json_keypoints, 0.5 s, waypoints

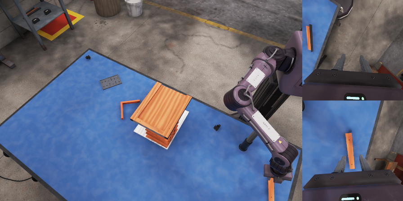R 522 -99 94, 2 30 -95, 8 95 30, 41. L 525 206 297, -1 12 -99, -3 99 12, 45. Base. Camera 888 -616 1186, -55 -14 -83, -20 98 -4
{"right": {"points": [520.1, -134.8, 208.4, 519.8, -127.8, 84.8, 524.8, -69.5, 103.3]}, "left": {"points": [525.9, 191.1, 416.5, 524.0, 238.2, 301.5, 526.2, 173.9, 293.4]}, "base": [0.0, 0.0, 0.000]}

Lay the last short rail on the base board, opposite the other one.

{"right": {"points": [518.7, -123.9, 140.9, 520.1, -117.3, 17.2, 524.8, -58.9, 35.7]}, "left": {"points": [525.8, 191.0, 416.2, 524.0, 238.1, 301.2, 526.1, 173.8, 293.1]}}
